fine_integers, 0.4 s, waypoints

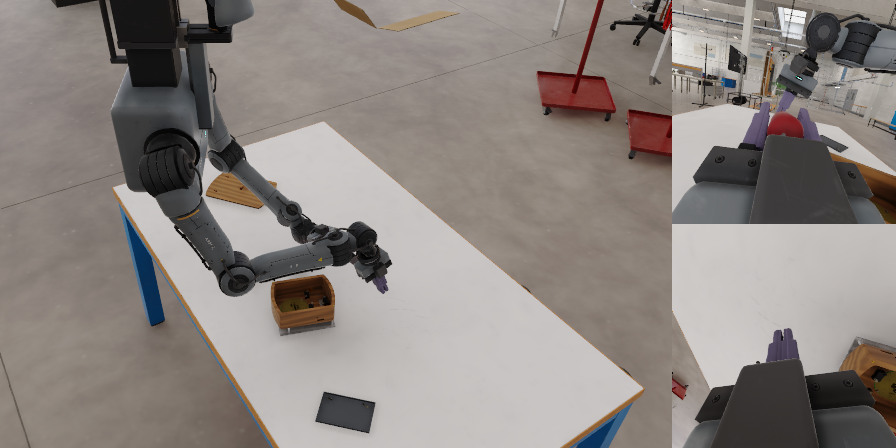R 585 -155 919, 34 -3 -94, -81 -52 -28, 2. L 479 3 945, 56 -75 34, -80 -59 2, 39. Base. Camera 326 -1477 2277, 7 76 -64, 100 -7 3
58495,-15488,91897,-25736,14600,-4769,184,47857,264,94525,13170,-6419,18674,3939,0,0,0

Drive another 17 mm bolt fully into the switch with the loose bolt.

58473,-15535,91940,-25743,14589,-4736,0,47909,65,94534,13152,-6398,18705,31,4,-1,-1
